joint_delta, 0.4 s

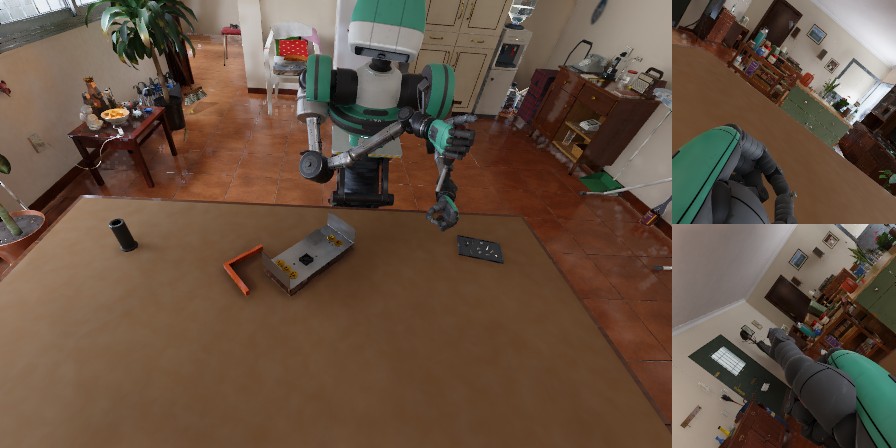R joints 54 0 -58 115 162 59 -45, 462 216 1190, 33 94 7, 94 -33 10, 0, tips 66 94 79, 22 41 74, 5 35 64, -11 35 65, -29 45 73. L joints -25 19 4 129 57 -14 39, 447 175 885, 57 -80 -21, -82 -56 -10, 0, tips 17 -39 106, 19 -52 108, 6 -43 70, -10 -40 63, -22 -39 57. Torso joints 229. Base. Camera 1157 -175 1515, -74 5 -68, 1 100 7

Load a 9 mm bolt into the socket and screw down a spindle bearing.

R501501501502504503497500t498501500i500500496m500501497r500501498l500500499 L598703278420602812593500t500498499i500502499m500500500r500500500l500500500 B500500500
